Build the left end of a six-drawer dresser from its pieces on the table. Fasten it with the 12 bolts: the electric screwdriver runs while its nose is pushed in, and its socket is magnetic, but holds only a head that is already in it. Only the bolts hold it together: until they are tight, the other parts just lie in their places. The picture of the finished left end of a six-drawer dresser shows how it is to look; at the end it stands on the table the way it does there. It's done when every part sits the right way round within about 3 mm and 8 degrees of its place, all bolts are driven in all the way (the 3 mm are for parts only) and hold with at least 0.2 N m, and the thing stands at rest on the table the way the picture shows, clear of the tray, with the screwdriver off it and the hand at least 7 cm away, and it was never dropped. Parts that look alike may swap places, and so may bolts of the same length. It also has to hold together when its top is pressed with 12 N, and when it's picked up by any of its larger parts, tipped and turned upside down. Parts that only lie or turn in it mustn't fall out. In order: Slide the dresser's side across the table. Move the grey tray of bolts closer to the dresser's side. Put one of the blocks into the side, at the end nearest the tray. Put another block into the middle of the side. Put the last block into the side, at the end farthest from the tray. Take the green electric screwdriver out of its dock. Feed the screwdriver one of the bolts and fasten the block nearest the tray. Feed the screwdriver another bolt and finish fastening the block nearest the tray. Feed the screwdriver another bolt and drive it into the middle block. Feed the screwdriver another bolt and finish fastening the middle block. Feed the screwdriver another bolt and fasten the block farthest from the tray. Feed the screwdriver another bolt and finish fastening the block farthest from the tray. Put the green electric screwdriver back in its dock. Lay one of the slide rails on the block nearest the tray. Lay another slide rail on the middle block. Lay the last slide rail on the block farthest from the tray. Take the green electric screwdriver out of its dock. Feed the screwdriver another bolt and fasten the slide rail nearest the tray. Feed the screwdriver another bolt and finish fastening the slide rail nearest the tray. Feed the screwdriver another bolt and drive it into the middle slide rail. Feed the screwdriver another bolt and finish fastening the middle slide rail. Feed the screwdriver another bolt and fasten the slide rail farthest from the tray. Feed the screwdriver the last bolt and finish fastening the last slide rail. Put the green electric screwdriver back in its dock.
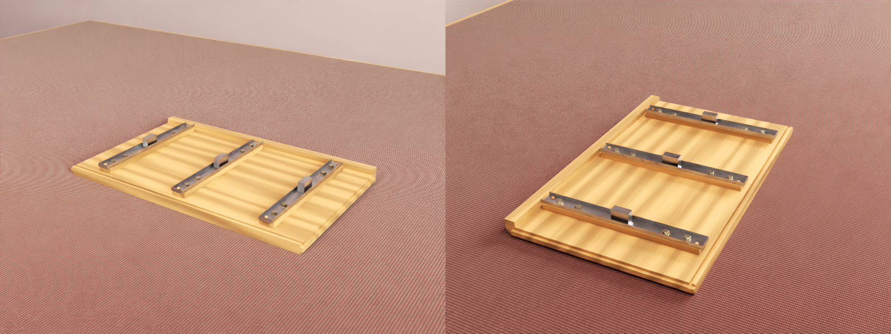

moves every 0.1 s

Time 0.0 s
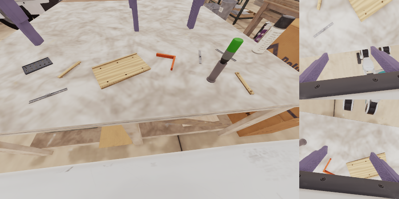C555 R509531324500600499401500489128e571497297 L415534309501600500600499509128e391480240

hold
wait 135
R500497500 L500497500
R500491500e500491500 L500491500e500491500
R500485500e501484500 L500485500e499483500
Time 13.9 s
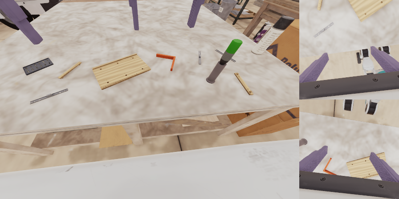C555 R509531324500600499401500489128e571498297 L415534309501600500600499509128e392481240

R500480500e501479501 L500480500e499478500
R500476500e500475500 L500476500e500475500
R500471500e500471500 L500471500e500471500
R500468500e501468501 L500468500e498467500
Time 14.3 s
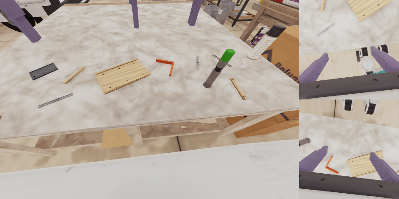C555 R509529324500600499401499489128e571497297 L415532309501600500600499509128e392481240

R500467500e502465503 L500467500e497463501
R499467500e503464505 L500468500e495460501
R499468500e504464507 L500469500e492459501
R500471500e506465510 L500471500e489459502
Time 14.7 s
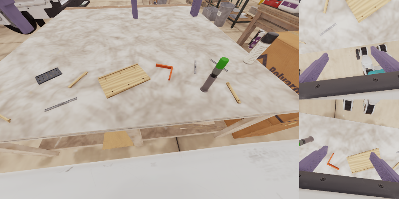C555 R509524324499600499401499489128e570494295 L415527309501600500600499509128e395479239

R500475500e507468511 L500474500e487460502
R500480500e508472513 L500479500e486463502
R499485500e508477513 L500485501e486468503
R499491501e507484512 L500492501e486476503
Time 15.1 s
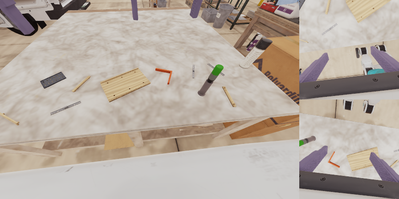C555 R509526324499600499401499489128e570494295 L415529309501600500600499509128e394479239

Re506491510 Le488484502
hold
hold
hold
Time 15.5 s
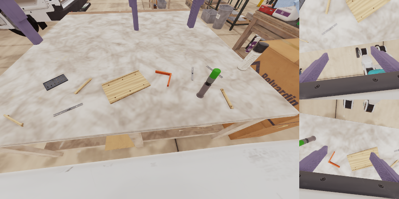C555 R509531324500600499401499489128e571496297 L415533309501600500600499509128e392480240

hold
hold
hold
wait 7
L498500499500499500500
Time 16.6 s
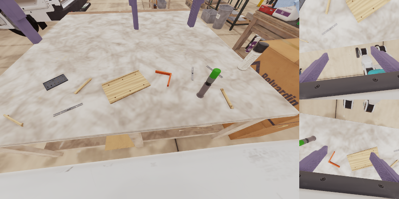C555 R509530324500600499401499489128e571496297 L415533309501600500600499509128e392480240

L492500498501498500500
L484499496502496501500
L477499494502493501500e491500486
L470499491502492501500
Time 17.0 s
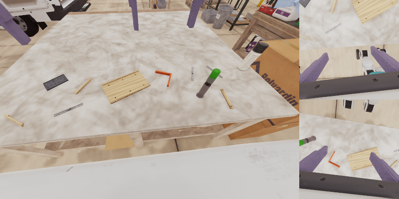C555 R509531324500600499401499489128e571497297 L407534307500600503598500517128e389481236

L465501488503490501500e487506478
L461504486504489501500
L458507483504488500500e484513472
L457511480503487499500
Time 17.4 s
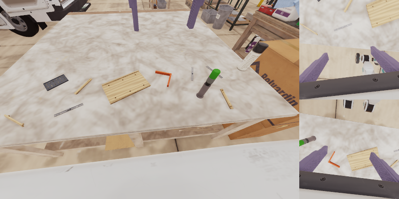C555 R509531324500600499401499489128e571497297 L389536299499600509594498534128e382486224

L459516478502487498500e483521472
L462523479502488498500
L467528480502489497500e483530475
L474533482501491496500
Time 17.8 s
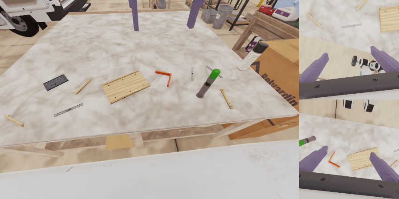C555 R509531324500600499401499489128e571497297 L374547290502599513586491550128e373498212

L482538486500493496500
L490541492500494496500
L498542499500497495500e487539497
L506542504500500496500e488540504
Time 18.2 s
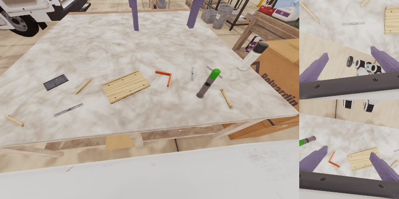C555 R509531324500600499401499489128e571497297 L371566288509599514582484556128e367516207

L513542507498503497500e490539510
L516542508497508498500e492537516
L518541508496511500500
L521536510496512501500
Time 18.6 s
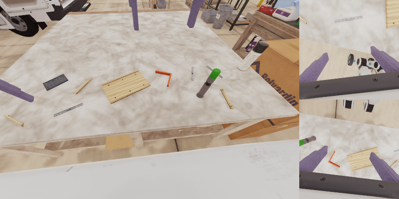C555 R509531324500600499401500489128e571496297 L378584292513599508588485545128e363532213

L523531511497513502500e498524525
Re501500501 L523525512498514503500e500516524
L522520513498513504500
L522517513498514504500e502512527
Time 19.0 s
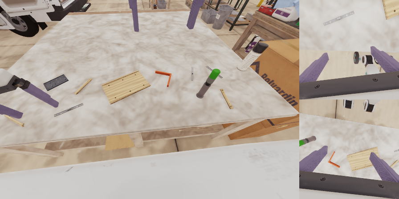C555 R509531324500600499401500489128e571497297 L388595298509600502596491527128e363543225

L519513512499512504500
L515509509500510504500e503503517
Re500502500 L512508507500509504500
L509505506500507503500e502500512
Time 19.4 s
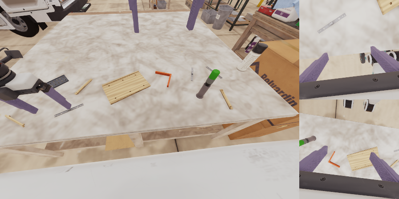C555 R509532324500600499401500489128e571497298 L394599302503600500599497512128e364546234

R500500500 L507503505500504502500
L503500503501502501500
L501502500
L500501500500500500500
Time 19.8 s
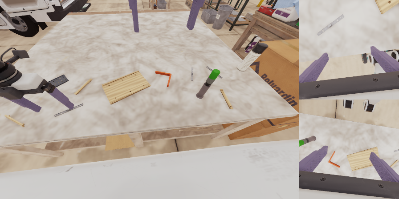C555 R509532324500600499401500489128e571497298 L396600303501600500600499509128e365545236

hold
hold
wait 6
L498500500500501500500
L494502500500502500500
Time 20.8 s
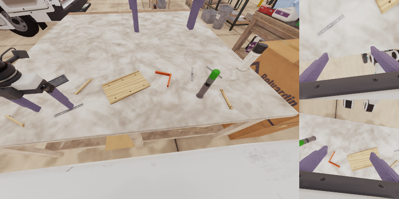C555 R509532324500600499401500489128e571497298 L395600303501600500600499508128e365545236

L487505501500504500500
L477509503500507500500
L469512504500509500500
L462515503500512500500
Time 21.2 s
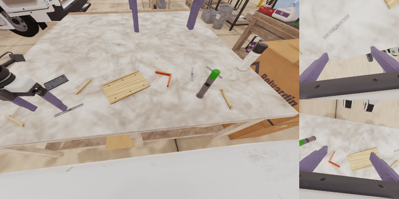C555 R509532324500600499401499489128e571497298 L384605304502600500600498496128e364545233

L457517503500513501500
L454518502500513501500
L455517500501513500500
L461515498501512500500
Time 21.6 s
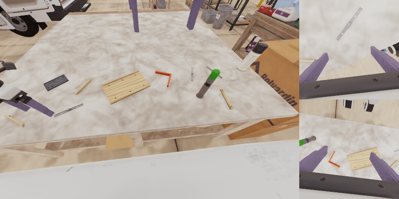C555 R509532324500600499401499489128e572497298 L364612305502600499597498476128e364545230

L470512498500509501500
L479508499500506501500
L488505500501504501500
L495502500
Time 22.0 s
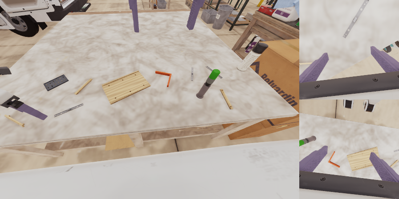C555 R509532324500600499401500489128e572497298 L356616304501600500594499467128e364545229

hold
hold
hold
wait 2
R502500500 L501499502 B500500494
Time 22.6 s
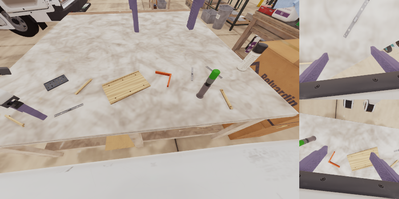C555 R509532324500600499401500489128e571497298 L356616304501600500595499467128e364545229

R506500499500502500500 L505499508500501500500 B501500483
R513500499500504500500 L511500517500503500500 B503500470
R518500500500504500500 L515500523499505500500e505506523 B504500459
R519501499500504500500 L517500524499505501500 B504500450
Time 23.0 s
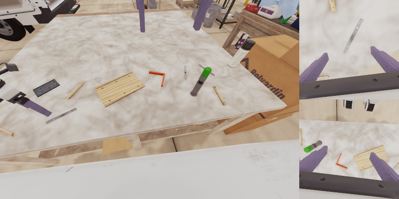C555 R514532323500600499400500494128e576498297 L360616311502600499593498463128e365547236

R517500497500505500500e516499494 L516499522500504501500 B504500441
R515499497500504500500 L515500518500504500500 B505499434
R514499498500503500500 L513500516500504500500 B506499430
R511501499499503500500 L510500514 B506500427
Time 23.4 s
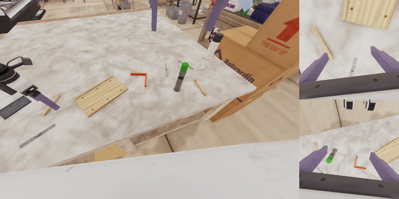C555 R521531322500600500400500500128e583497295 L367615320501600499590499457128e368550245

R507500498 L506500509501502500500 B506500425
R503499498500501500500 L504500504 B506500426
L501500501 B505499430
R498500501500499500500 L498500497500499501500 B505499435
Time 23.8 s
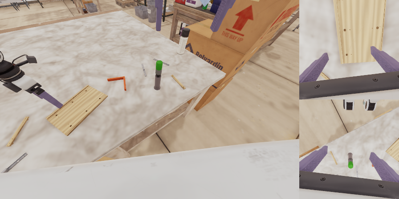C555 R523531322499600499400499502128e584498294 L368615322501600500590499456128e369550247

R494500501 L494500492 B505500441
R490500501500498500500 L491500489500498500500 B504500449
R487500502500497499500 L487500485500497499500 B503500459
R485500502500496499500 L486500481500496500500 B502500471
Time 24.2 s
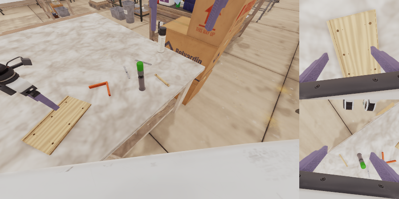C555 R519531323500600499400500499128e580497295 L365615317501600499591499459128e367549242

R483500502500495500500 L484500478501495500500 B501500482
R481500502500495500500 L483501476501495500500
R482500501501495500500 L485500477500495500500
R486500501501496500500 L488500482500496499500
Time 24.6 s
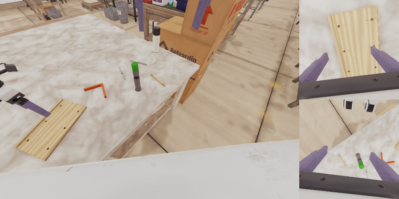C555 R511531324500600499400500491128e573497297 L358615307500600500594500466128e364546232

R492500501 L493500490
L498500497
L499500499
R500500500
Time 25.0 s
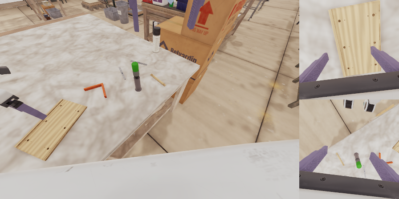C555 R509531324500600499401500490128e571497297 L356615305501600500594499467128e364545229

hold
hold
hold
L500500500
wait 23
L500500500500500500460
L497504500500500500460
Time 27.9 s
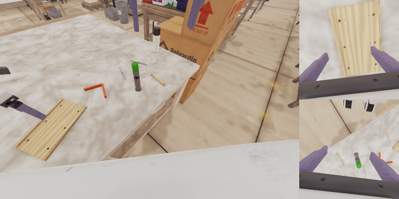C555 R509531324500600499401500490128e571497297 L356615305501600500594499467128e364545229

L493510501500500500460
L488520502
L483528503500499500460
L481531503500499500460
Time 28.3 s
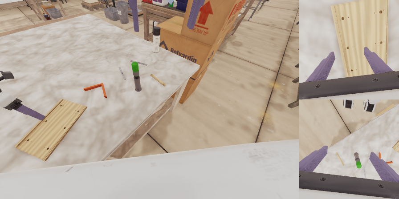C555 R509531324500600499401500490128e571497297 L351623305502600500595498468088e364547232

L481530503500499501460
L486526503501500501460
L492520502501500501460
L497515501500500501460
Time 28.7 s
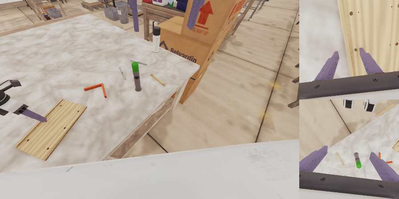C555 R509531324500600499401500490128e571497297 L344635306501600500595499468052e366552236

L500512500500500500476
L500509500
L499505500
L500502500
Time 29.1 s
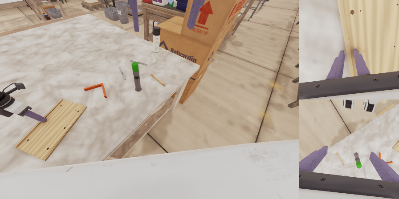C555 R509531324500600499401500490128e571497297 L344639307502600500595498468028e366554237

L500501500500500501472
hold
hold
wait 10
L501502499
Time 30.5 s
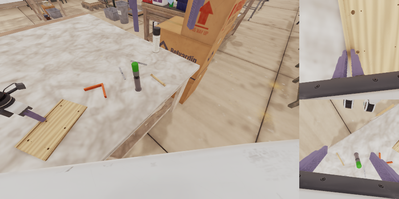C555 R509531324500600499401500490128e571497297 L344639307501600500595499468011e366553236

L503502497500502500500
L507501495500504500500
L511501492499506499500
L514501489499508499500
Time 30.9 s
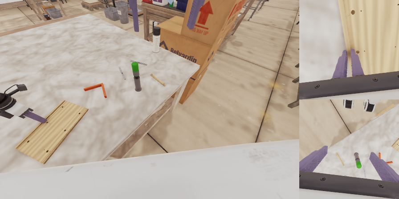C555 R509531324500600499401500490128e571497297 L347639305501600500593500463011e366552234

L517501487499509499500
L519501487499510499500
L519501487499510499500
L519501487499510499500
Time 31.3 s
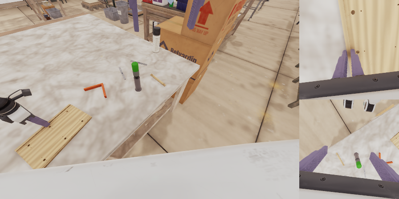C555 R509531324500600499401500490128e571497297 L355639299501600500586500449011e364549228

L519501486499510499500
L519501487499510500500
L518501487499510500500
L515501488499509499500
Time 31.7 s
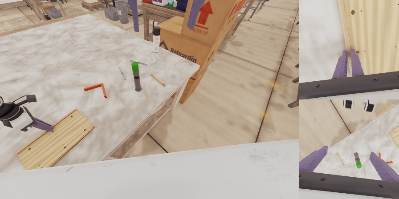C555 R509531324500600499401500490128e571497297 L363639294500600500578500437011e363545223

L513501490499508499500
L510501493499506500500
L507501495
L503501497499502500500
